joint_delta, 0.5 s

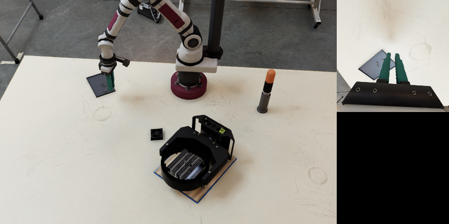R joints 75 31 117 -8 36 17, 97 -345 68, 1 -2 -100, 98 -21 2, 12. Camera 1338 30 1267, -68 -6 -73, -9 100 0

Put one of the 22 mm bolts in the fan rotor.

R609586394492461271500
